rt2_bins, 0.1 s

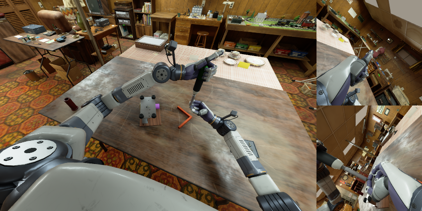R 545 20 193, -37 91 21, 93 37 0, 0, tips 17 40 106, 19 54 108, 7 45 63, -10 43 56, -22 42 51. L 530 -55 419, -26 -97 -4, -97 26 -3, 0, tips 65 -95 79, 22 -35 63, 5 -33 66, -12 -32 65, -28 -42 73. Base. Head 22 49. Camera 122 29 651, 60 24 -76, 37 -93 0

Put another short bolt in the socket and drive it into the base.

0 129 128 128 128 128 128 255 128 128 128 128 128 128 128 128 128 128 128 128 128 128 128 128 128 128 128 128 128 255 128 128 128 128 128 128 128 128 128 128 128 128 128 128 128 128 128 128 128 128
